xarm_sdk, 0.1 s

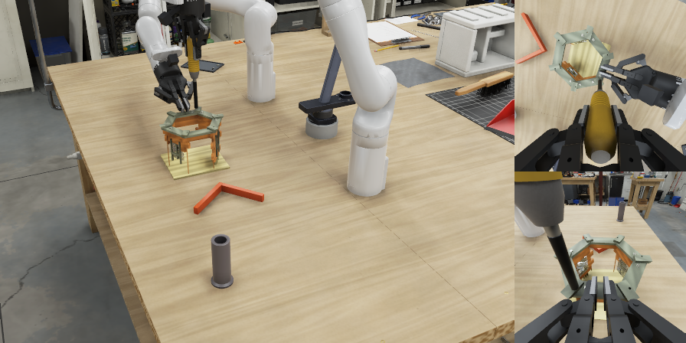R 425 -70 149, -3 91 -42, 100 3 0, 8. L 390 -55 310, 1 0 -100, 29 -96 0, 30. Camera 864 1395 827, -36 -78 -51, -91 42 0
right.set_servo_cartesian([425.4, -69.8, 149.5, 179.8, -65.5, 91.9])
right.set_gripper_position(80)
left.set_servo_cartesian([389.6, -55.3, 310.1, 179.9, -0.5, 17.1])
left.set_gripper_position(297)

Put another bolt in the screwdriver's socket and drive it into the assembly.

right.set_servo_cartesian([425.4, -69.8, 149.5, 179.9, -65.4, 91.8])
right.set_gripper_position(90)
left.set_servo_cartesian([390.5, -55.7, 304.1, 179.8, -0.4, 17.1])
left.set_gripper_position(0)
